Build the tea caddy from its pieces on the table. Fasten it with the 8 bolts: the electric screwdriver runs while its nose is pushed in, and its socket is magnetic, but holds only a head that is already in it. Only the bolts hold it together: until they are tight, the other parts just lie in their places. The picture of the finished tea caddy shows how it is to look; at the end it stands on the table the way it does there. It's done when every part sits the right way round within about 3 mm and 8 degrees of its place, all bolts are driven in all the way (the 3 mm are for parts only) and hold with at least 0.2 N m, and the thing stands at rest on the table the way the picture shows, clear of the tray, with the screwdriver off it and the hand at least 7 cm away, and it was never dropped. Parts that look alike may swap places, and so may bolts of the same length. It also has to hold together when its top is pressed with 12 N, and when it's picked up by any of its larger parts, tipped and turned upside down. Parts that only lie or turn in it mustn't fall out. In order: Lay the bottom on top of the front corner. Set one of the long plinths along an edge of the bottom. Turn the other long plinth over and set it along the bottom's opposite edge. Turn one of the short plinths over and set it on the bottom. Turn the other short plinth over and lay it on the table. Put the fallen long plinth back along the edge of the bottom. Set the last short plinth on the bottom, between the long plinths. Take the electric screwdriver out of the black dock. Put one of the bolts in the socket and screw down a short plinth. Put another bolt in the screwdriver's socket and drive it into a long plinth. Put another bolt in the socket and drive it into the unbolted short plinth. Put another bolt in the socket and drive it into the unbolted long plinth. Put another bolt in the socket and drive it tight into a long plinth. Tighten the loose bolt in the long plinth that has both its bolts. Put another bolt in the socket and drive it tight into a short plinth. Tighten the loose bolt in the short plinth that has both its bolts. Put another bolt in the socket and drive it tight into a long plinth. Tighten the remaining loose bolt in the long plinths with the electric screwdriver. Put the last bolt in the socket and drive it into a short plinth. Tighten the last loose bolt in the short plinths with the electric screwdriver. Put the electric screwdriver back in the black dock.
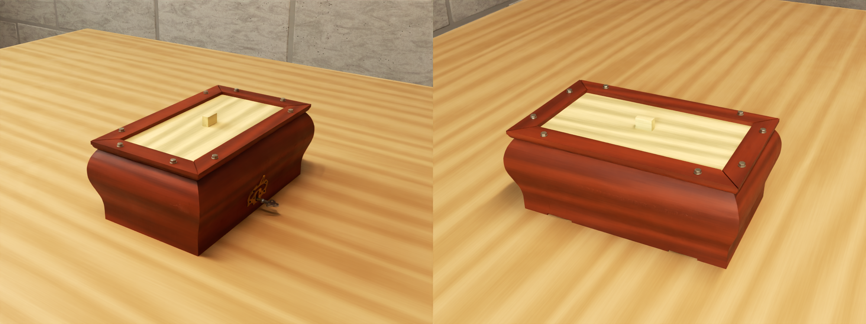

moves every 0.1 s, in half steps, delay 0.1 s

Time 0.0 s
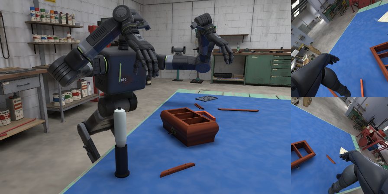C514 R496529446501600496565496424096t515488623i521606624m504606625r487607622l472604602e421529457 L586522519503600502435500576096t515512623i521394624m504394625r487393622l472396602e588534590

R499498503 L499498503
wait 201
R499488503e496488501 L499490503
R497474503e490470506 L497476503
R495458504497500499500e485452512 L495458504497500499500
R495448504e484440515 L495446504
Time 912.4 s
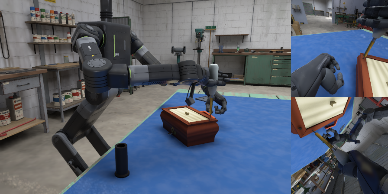C514 R581541463599510511487520597000t518565616i521579626m504543622r488560620l472586610e459529428 L578582491463577448419501559002t517466606i518441607m506456574r490460566l478461559e528555593

hold
hold
R499496503
hold
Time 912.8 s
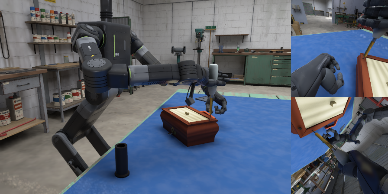C514 R581541463599510512487520597000t518565616i521579626m504543622r488560620l472586610e459529428 L578582491463577448419501559002t517466606i518441607m506456574r490460566l478461559e528555593

hold
hold
Re501510504
hold
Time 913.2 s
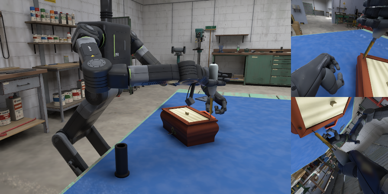C514 R581541463599509511487520597000t518565616i521579626m504543622r488560620l472586610e459529428 L578582491463577448419501559002t517466606i518441607m506456574r490460566l478461559e528555593

hold
hold
hold
hold
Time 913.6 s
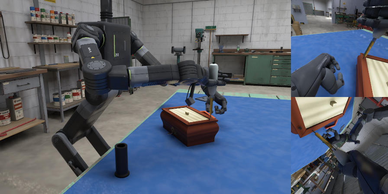C514 R581541463599509512487520597000t518565616i521579626m504543622r488560620l472586610e459530428 L578582491463577448419501559002t517466606i518441607m506456574r490460566l478461559e528555593

Rm501492496
hold
hold
hold
Rm501491495
hold
hold
Rm501492496
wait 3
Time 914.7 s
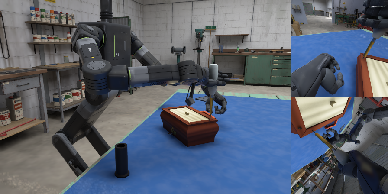C514 R581541463599509511487520597000t518565616i521579626m504543622r488560620l472586610e459530428 L578582491463577448419501559002t517466606i518441607m506456574r490460566l478461559e528555593

Rm501491495
hold
hold
Rm501492496
hold
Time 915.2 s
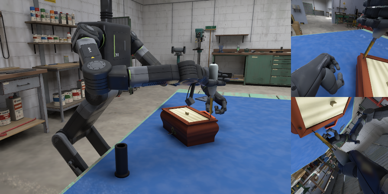C514 R581541463599509511487520597000t518565616i521579626m505543622r488560620l472586610e459530428 L578582491463577448419501559002t517466606i518441607m506456574r490460566l478461559e528555593

hold
Rm501491495
hold
hold
Rm501492496
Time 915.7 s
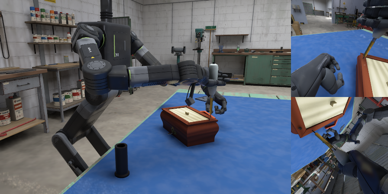C514 R581541463599509512487520597000t518565616i521579626m504543622r488560620l472586610e459530428 L578582491463577448419501559002t517466606i518441607m506456574r490460566l478461559e528555593

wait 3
Rm501491495
hold
hold
Rm501492496
hold
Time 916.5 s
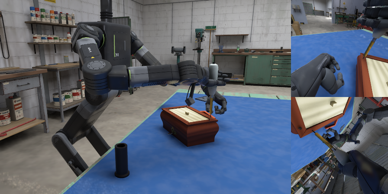C514 R581541463599509511487520597000t518565616i521579626m505543622r488560620l472586610e459530428 L578582491463577448419501559002t517466606i518441607m506456574r490460566l478461559e528555593

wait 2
Rm501491495
hold
R499494503
R499492503m501492496
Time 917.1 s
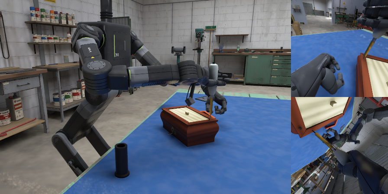C514 R581541463599509512487520597000t518565616i521579626m505543622r488560620l472586610e459530428 L578582491463577448419501559002t517466606i518441607m506456574r490460566l478461559e528555593

hold
R497494503
R495496504
R497498503m501491495
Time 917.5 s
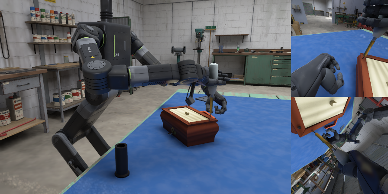C514 R581540463599509512487520597000t518565616i521579626m504543622r488560620l472586610e459530428 L578582491463577448419501559002t517466606i518441607m506456574r490460566l478461559e528555593

hold
R500498504
R498498505m501492496
hold
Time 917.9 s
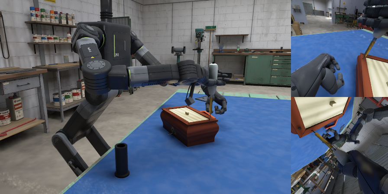C514 R581541463599509511487520597000t518565616i521579626m505543622r488560620l472586610e459530428 L578582491463577448419501559002t517466606i518441607m506456574r490460566l478461559e528555593

R496498501
hold
R498498501m501491495
hold
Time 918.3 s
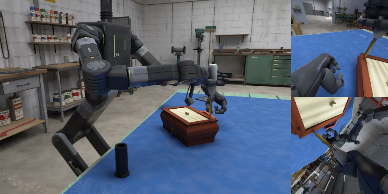C514 R580541463599509512487520597000t518565616i520579626m504543622r488560620l472586610e458530428 L578582491463577448419501559002t517466606i518441607m506456574r490460566l478461559e528555593

R501498502
Rm501492496
R501498502
R500496504
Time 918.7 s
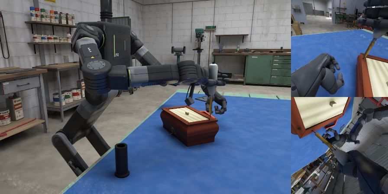C514 R581541463599510511487520597000t518565616i520579626m504543622r488560620l472586610e459530428 L578582491463577448419501559002t517466606i518441607m506456574r490460566l478461559e528555593

hold
Rm501491495
R497496503
hold
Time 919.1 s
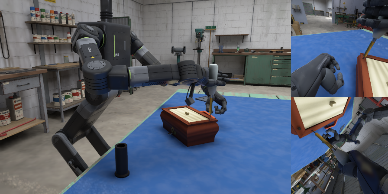C514 R581541463599510511487520597000t518565616i520579626m505543622r488560620l472586610e459530428 L578582491463577448419501559002t517466606i518441607m506456574r490460566l478461559e528555593

R496496501m501492496
R498496501
hold
hold
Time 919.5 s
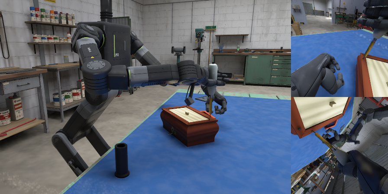C514 R581541463599510511487520597000t518565616i520579626m504543622r488560620l472586610e459530428 L578582491463577448419501559002t517466606i518441607m506456574r490460566l478461559e528555593

Rm501491495
hold
hold
Rm501492496
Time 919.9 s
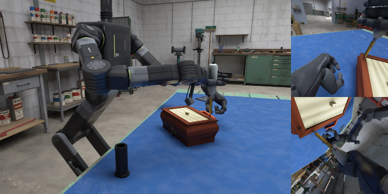C514 R581541463599510511487520597000t518565616i520579626m505543622r488560620l472586610e459530428 L578582491463577448419501559002t517466606i518441607m506456574r490460566l478461559e528555593

hold
hold
hold
Rm501491495
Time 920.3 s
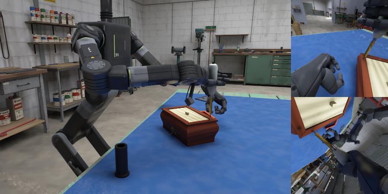C514 R581541463599510511487520597000t518565616i520579626m504543622r488560620l472586610e459530428 L578582491463577448419501559002t517466606i518441607m506456574r490460566l478461559e528555593

hold
hold
Rm501492496
hold
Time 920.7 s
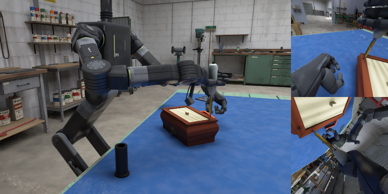C514 R581541463599510512487520597000t518565616i520579626m505543622r488560620l472586610e459530428 L578582491463577448419501559002t517466606i518441607m506456574r490460566l478461559e528555593

hold
hold
Rm501491495
hold
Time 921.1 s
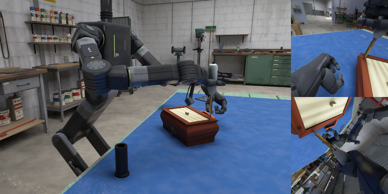C514 R581541463599509512487520597000t518565616i520579626m504543622r488560620l472586610e459530428 L578582491463577448419501559002t517466606i518441607m506456574r490460566l478461559e528555593

hold
Rm501492496
R499496503
hold
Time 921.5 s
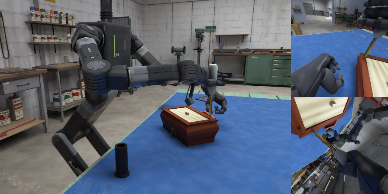C514 R581541463599510511487520597000t518565616i520579626m504543622r488560620l472586610e459530428 L578582491463577448419501559002t517466606i518441607m506456574r490460566l478461559e528555593

Rm501491495
hold
hold
Rm501492496
hold
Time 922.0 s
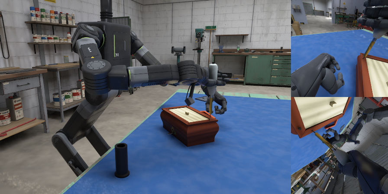C514 R581541463599509511487520597000t518565616i520579626m505543622r488560620l472586610e459530428 L578582491463577448419501559002t517466606i518441607m506456574r490460566l478461559e528555593

hold
hold
Rm501491495
hold
hold
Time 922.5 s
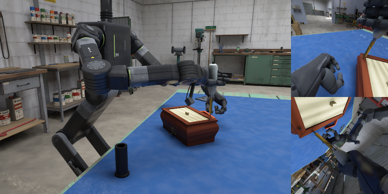C514 R581541463599509512487520597000t518565616i520579626m505543622r488560620l472586610e459530428 L578582491463577448419501559002t517466606i518441607m506456574r490460566l478461559e528555593

Rm501492496
hold
hold
hold
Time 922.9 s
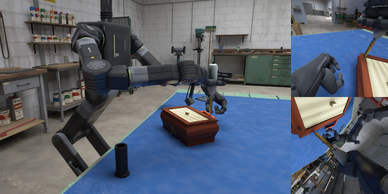C514 R581541463599509512487520597000t518566616i520579626m504543622r488560620l472586610e459530428 L578582491463577448419501559002t517466606i518441607m506456574r490460566l478461559e528555593

Rm501491495
hold
hold
Rm501492496
hold
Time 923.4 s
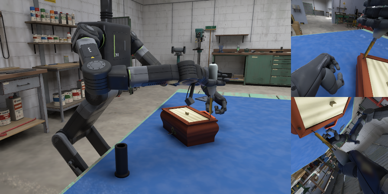C514 R581541463599509512487520597000t518565616i520579626m505543622r488560620l472586610e459530428 L578582491463577448419501559002t517466606i518441607m506456574r490460566l478461559e528555593

hold
hold
Rm501491495
hold
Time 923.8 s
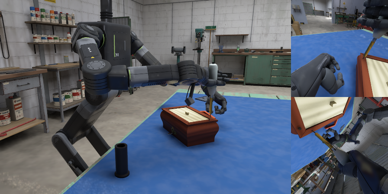C514 R581541463599509512487520597000t518566616i520579626m504543622r488560620l472586610e459530428 L578582491463577448419501559002t517466606i518441607m506456574r490460566l478461559e528555593

hold
R499494503m501492496
R499492503
hold
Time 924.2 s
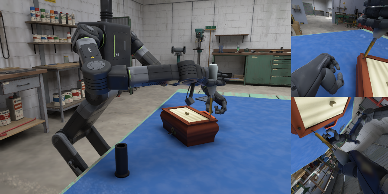C514 R581541463599509512487520597000t518566616i520579626m504543622r488560620l472586610e459530428 L578582491463577448419501559002t517466606i518441607m506456574r490460566l478461559e528555593

R498494505
R498498505m501491495
hold
hold
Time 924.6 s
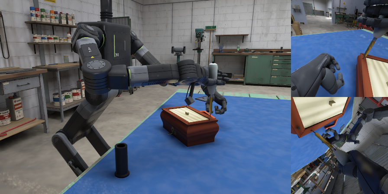C514 R581541464599509511487520597000t518566616i520579626m505543622r488560620l472586610e459530428 L578582491463577448419501559002t517466606i518441607m506456574r490460566l478461559e528555593

R499498503m501492496
R497498503
hold
R496498501
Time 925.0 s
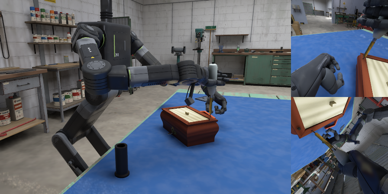C514 R581541464599509511487520597000t518566616i520579626m504543622r488560620l472586610e459530428 L578582491463577448419501559002t517466606i518441607m506456574r490460566l478461559e528555593

Rm501491495
R498498501
R500498500
R501498502m501492496
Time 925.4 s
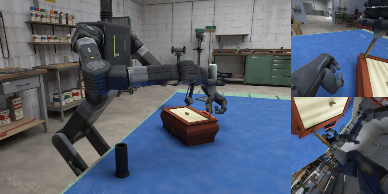C514 R580541463599510512487520597000t518566616i520579626m505543622r488560620l472586610e459530428 L578582491463577448419501559002t517466606i518441607m506456574r490460566l478461559e528555593

R501498502
R501498504
R500496504
Rm501491495
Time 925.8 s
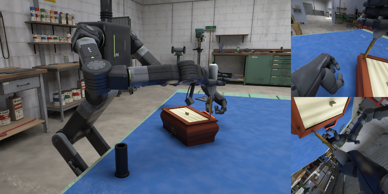C514 R581541464599510512487520597000t518566616i520579626m504543622r488560620l472586610e459530428 L578582491463577448419501559002t517466606i518441607m506456574r490460566l478461559e528555593

R498496505
R495496504
Rm501492496
R496496501
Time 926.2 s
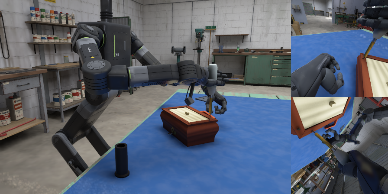C514 R580541464599510511487520597000t518566616i520579626m505543622r488560620l472586610e458530428 L578582491463577448419501559002t517466606i518441607m506456574r490460566l478461559e528555593

R498496501
R500496500m501491495
R500496500
hold
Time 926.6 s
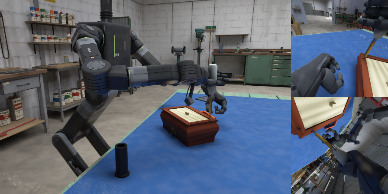C514 R581541463599510512487520597000t518566616i520579626m505543622r488560620l472586610e459530428 L578582491463577448419501559002t517466606i518441607m506456574r490460566l478461559e528555593

R500496504m501492496
hold
hold
hold
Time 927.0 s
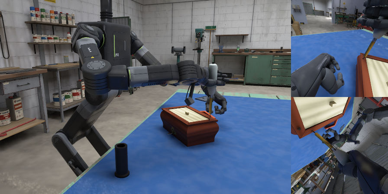C514 R581541464599510512487520597000t518566616i520579626m504543622r488560620l472586610e459530428 L578582491463577448419501559002t517466606i518441607m506456574r490460566l478461559e528555593

Rm501491495
hold
hold
Rm501492496e500510506
hold
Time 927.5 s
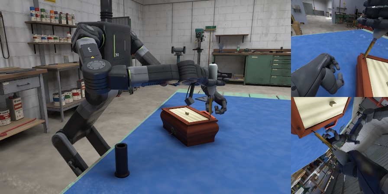C514 R581541464599509512487520597000t518566616i520579626m505543622r488560620l472586610e459531428 L579582491463577448419501559002t517466606i518441607m506456574r490460566l478461559e528555593

hold
R499496503
Rm501491495
hold
hold
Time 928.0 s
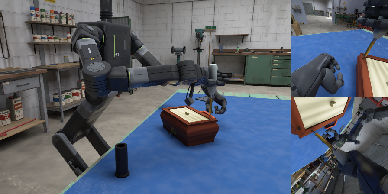C514 R581541464599509511487520597000t518566616i520579626m505543622r488560620l472586610e459532429 L578582491463577448419501559002t517466606i518441607m506456574r490460566l478461559e528555593

Rm501492496
hold
hold
Rm501491495
hold
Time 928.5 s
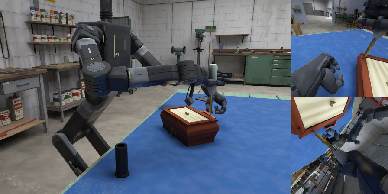C514 R581541464599509512487520597000t518566616i520579626m504543622r488560620l472586610e459532429 L578582491463577448419501559002t517466606i518441607m506456574r490460566l478461559e528555593

hold
Rm501492496
hold
hold
hold
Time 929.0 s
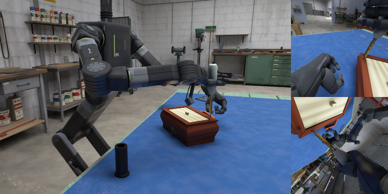C514 R581541464599509512487520597000t518566616i520579626m504543622r488560620l472586610e459532429 L578582491463577448419501559002t517466606i518441607m506456574r490460566l478461559e528555593

Rm501491495
hold
hold
Rm501492496
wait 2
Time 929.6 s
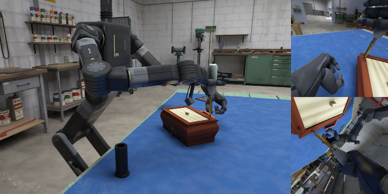C514 R581541464599509512487520597000t518566616i520579626m504543622r488560620l472586610e459532429 L578582491463577448419501559002t517466606i518441607m506456574r490460566l478461559e528555593

hold
Rm501491495
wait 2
Rm501492496
hold
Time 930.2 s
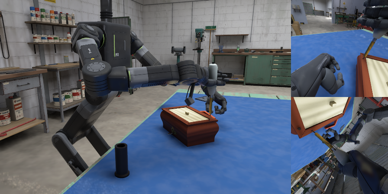C514 R581541464599509512487520597000t518566616i520579626m505543622r488560620l472586610e459532429 L578582491463577448419501559002t517466606i518441607m506456574r490460566l478461559e528555593

hold
Rm501491495
hold
hold
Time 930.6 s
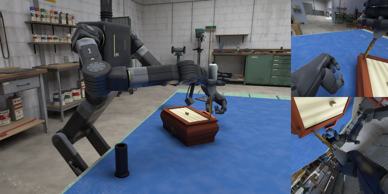C514 R581541464599509512487520597000t518566616i520579626m505543622r488560620l472586610e459532429 L578582491463577448419501559002t517466606i518441607m506456574r490460566l478461559e528555593

Rm501492496
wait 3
Rm501491495
hold
R499494503
R497492503m501492496
